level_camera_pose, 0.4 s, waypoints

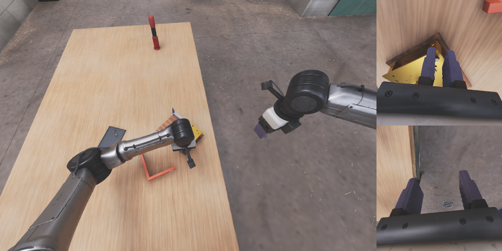R 261 428 217, 0 100 0, 90 0 43, 60. L -20 644 224, 0 100 0, -99 0 -15, 15. Base. Head 2 62. Camera 704, 0 88 47, 100 0 0
R565607304500600500590500543060 L495661306500600500401500485015 B500500500 E500500

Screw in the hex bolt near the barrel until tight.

L495661306500600500417500444010 E499500
